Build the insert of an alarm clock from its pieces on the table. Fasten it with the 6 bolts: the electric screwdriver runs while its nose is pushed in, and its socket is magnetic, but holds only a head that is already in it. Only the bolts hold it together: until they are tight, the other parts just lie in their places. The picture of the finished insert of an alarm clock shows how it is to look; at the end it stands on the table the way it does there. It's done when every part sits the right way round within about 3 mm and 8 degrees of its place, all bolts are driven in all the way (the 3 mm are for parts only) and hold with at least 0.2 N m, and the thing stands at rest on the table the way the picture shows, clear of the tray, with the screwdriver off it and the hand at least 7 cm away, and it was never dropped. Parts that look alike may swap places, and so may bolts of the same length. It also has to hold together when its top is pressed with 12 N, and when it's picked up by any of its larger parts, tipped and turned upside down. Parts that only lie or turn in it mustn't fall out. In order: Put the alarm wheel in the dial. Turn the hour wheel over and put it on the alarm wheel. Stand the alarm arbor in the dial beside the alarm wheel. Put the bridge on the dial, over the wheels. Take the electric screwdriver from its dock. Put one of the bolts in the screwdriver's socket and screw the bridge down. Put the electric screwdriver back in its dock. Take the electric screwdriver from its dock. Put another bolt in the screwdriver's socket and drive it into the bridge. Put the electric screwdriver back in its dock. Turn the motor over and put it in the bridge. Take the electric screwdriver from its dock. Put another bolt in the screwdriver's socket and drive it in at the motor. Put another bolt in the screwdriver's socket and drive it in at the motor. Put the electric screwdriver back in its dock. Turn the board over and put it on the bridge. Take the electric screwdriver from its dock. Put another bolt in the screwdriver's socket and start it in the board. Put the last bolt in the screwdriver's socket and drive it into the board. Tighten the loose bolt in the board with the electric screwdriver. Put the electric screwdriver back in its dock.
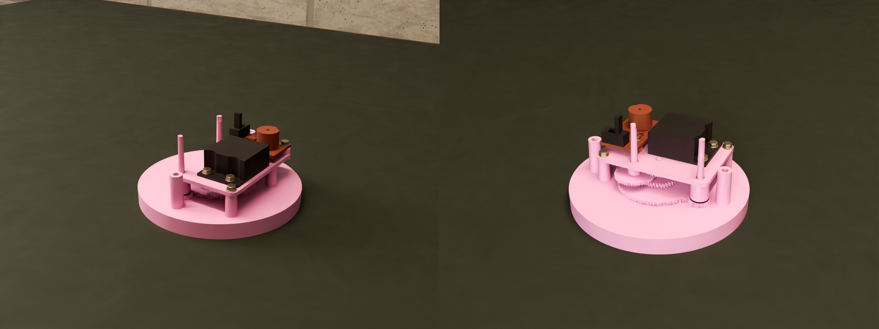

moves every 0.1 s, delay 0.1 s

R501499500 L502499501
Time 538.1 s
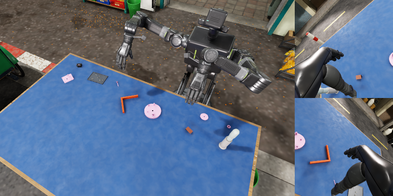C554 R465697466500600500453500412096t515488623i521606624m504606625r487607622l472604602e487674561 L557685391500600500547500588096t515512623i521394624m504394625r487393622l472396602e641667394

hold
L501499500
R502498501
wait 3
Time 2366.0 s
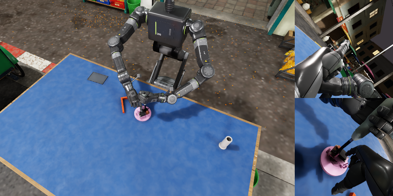C554 R480749416504600494553493416069t515490624i515604624m506543574r490540566l479539559e441694512 L483706415419477555553514584000t568406579i521458582m506468571r489471567l472459571e597709453

hold
hold
hold
hold
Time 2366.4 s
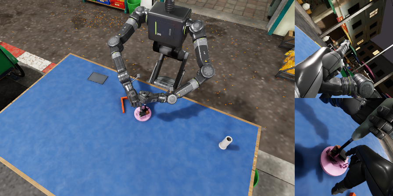C554 R480749416504600494553493416069t515490624i515604624m506543574r490540566l479539559e441694512 L483706415419477555553514584000t568406579i521458582m506468571r489471567l472459571e597709453

hold
hold
hold
hold
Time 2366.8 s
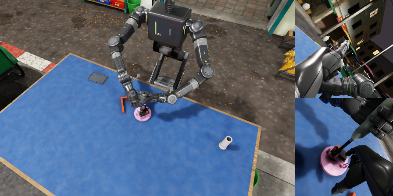C554 R480749416504600494553493416069t515490624i515604624m506543574r490540566l479539559e441694512 L483706415419477555553514584000t568406579i521458582m506468571r489471567l472459571e597709453

hold
hold
hold
hold
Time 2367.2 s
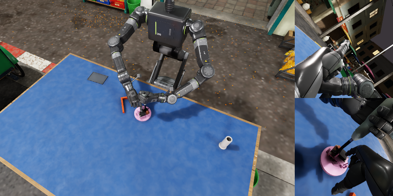C554 R480749416504600494553493416069t515490624i515604624m506543574r490540566l479539559e441694512 L483706415419477555553514584000t568406579i521458582m506468571r489471567l472459571e597709453

hold
hold
hold
hold
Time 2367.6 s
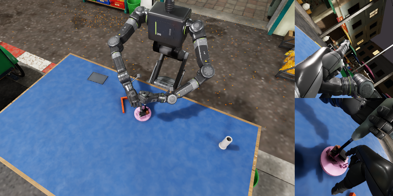C554 R480749416504600494553493416069t515490624i515604624m506543574r490540566l479539559e441694512 L483706415419477555553514584000t568406579i521458582m506468571r489471567l472459571e597709453

hold
hold
hold
hold
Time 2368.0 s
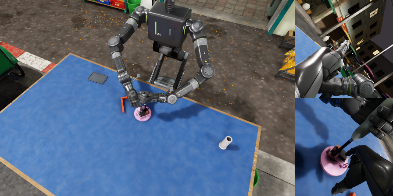C554 R480749416504600494553493416069t515490624i515604624m506543574r490540566l479539559e441694512 L483706415419477555553514584000t568406579i521458582m506468571r489471567l472459571e597709453

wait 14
Lr500498495
Li500500496
Lm500498495
hold
hold
Lr500498496
hold
hold
hold
R501499502
R501501503
R501508502
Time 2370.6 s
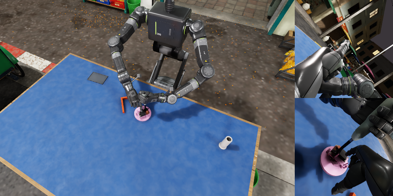C554 R480749416504600494553493416069t515490624i515604624m506543574r490540566l479539559e441695512 L483706415419477555553514584000t568406579i521458582m506468572r489471568l472459571e597709453

R501513501
R501510501
L500497502
L500493501
